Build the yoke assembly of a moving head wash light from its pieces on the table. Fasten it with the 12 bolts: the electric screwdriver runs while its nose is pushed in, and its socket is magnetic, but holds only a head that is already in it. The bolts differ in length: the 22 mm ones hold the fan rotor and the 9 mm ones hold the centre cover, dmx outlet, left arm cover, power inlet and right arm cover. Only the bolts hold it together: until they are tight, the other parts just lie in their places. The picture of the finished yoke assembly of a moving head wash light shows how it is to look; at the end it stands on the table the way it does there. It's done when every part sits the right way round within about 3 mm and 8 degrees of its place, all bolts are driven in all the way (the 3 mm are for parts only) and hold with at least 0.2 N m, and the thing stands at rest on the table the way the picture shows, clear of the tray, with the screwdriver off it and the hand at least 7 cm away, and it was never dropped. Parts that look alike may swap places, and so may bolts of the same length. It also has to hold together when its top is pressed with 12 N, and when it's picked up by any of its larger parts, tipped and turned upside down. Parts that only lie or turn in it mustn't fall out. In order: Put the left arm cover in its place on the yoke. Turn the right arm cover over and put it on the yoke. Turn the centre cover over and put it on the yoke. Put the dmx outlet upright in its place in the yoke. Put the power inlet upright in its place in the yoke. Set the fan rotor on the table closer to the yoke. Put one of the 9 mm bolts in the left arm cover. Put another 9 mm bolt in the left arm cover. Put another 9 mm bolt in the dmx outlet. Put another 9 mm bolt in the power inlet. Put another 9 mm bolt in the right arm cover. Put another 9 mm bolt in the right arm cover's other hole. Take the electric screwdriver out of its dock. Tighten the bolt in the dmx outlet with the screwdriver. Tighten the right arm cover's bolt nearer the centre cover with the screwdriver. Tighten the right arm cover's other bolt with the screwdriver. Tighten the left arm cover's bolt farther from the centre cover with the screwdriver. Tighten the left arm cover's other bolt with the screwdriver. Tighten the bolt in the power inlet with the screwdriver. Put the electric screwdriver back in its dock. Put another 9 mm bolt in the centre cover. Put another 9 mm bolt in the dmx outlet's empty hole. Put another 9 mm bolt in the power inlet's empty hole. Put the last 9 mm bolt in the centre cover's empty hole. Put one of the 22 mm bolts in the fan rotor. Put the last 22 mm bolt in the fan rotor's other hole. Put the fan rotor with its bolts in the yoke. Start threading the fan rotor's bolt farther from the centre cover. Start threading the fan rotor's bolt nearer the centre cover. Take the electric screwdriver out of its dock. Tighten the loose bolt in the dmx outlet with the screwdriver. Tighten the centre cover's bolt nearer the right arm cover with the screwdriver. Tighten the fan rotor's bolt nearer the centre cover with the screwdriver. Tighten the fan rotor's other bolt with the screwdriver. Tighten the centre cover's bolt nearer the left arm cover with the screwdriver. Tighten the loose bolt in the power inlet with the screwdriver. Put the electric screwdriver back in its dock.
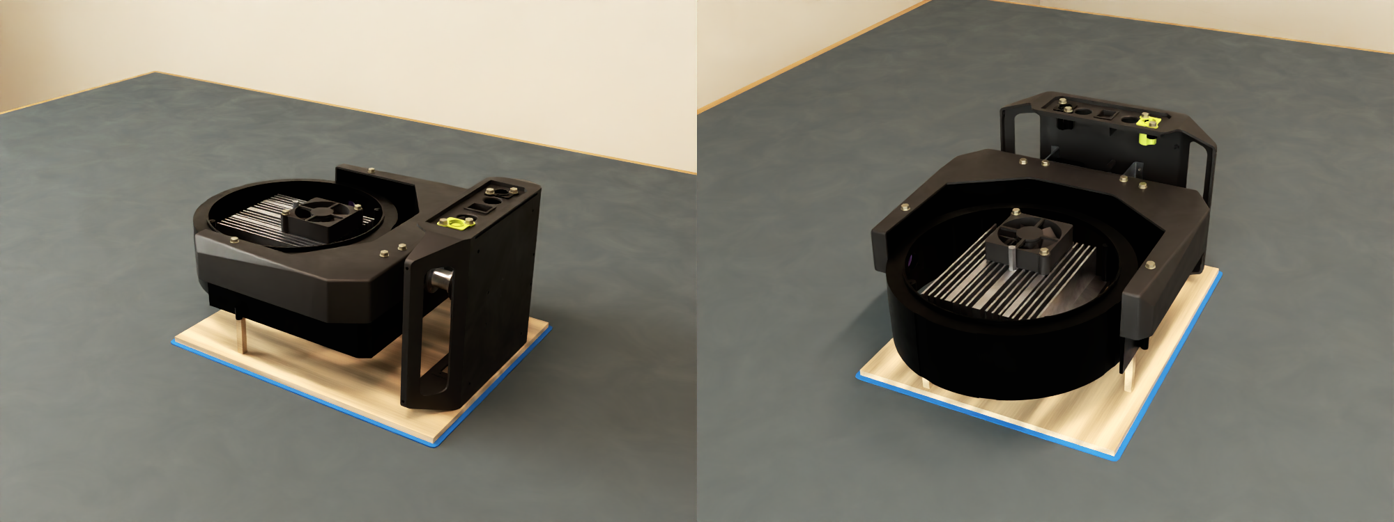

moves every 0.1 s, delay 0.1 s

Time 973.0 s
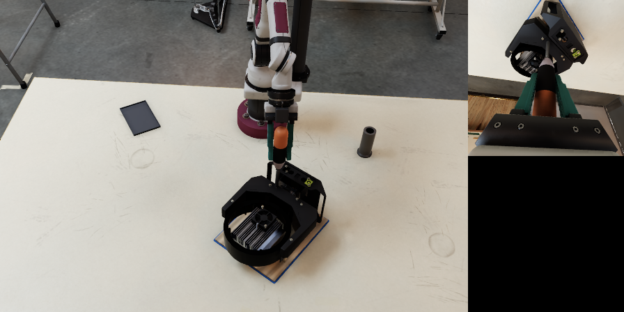C547 R531753485499588453600500499035

R500503500
hold
R500503500
hold
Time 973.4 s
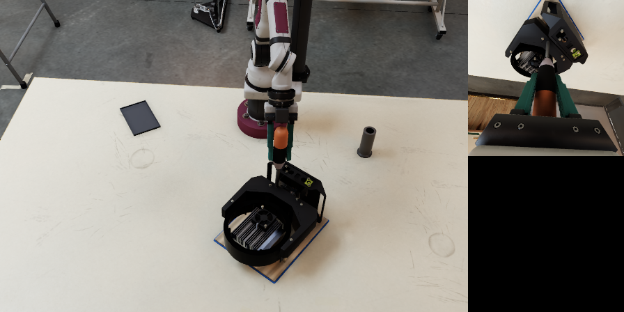C547 R531754485499588453600500499035

R500503500
hold
R500503500
hold
